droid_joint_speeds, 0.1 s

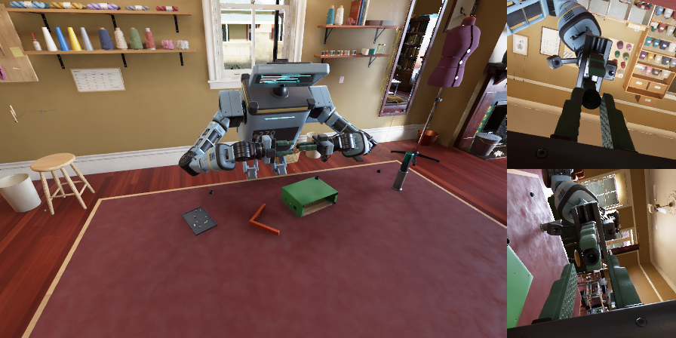R joints 70 44 -37 122 -60 42 -136, 440 -45 273, 3 100 -1, 1 1 100, 34. L joints 80 41 -50 119 -56 36 -51, 439 3 273, -3 -100 0, 100 -3 0, 20. Torso joints 356. Base. Camera 1260 -399 688, -84 20 -51, 23 97 0

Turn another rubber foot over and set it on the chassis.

[0.17, -0.05, -0.24, -0.03, -0.06, -0.16, 0.04, 0.69, 0.02, 0.00, 0.00, 0.00, 0.00, 0.00, 0.02, 0.85, -0.007, 0.000, 0.000, 0.00]
